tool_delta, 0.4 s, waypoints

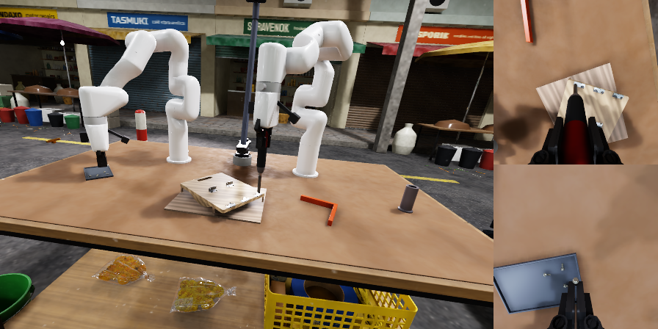R -560 318 876, 2 100 0, 44 0 -90, 2. L 66 159 728, 0 100 -1, -47 -1 -88, 29. Camera 391, 2 32 95, 100 -7 0

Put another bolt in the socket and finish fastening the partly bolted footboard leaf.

R572564481500528501498 L500499505500500500486
